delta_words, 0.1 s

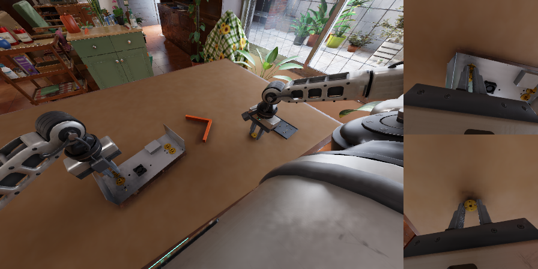R 237 456 385, 1 100 0, -54 1 84, 28. L -290 415 190, 1 100 0, 68 0 73, 9. Base. Head -33 50. Camera 472, 0 77 64, 100 0 0

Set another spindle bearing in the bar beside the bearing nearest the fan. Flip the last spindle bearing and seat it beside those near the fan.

R right 0 close 28 L left 1 down 5 near 1 close 9 B500500500 E501500
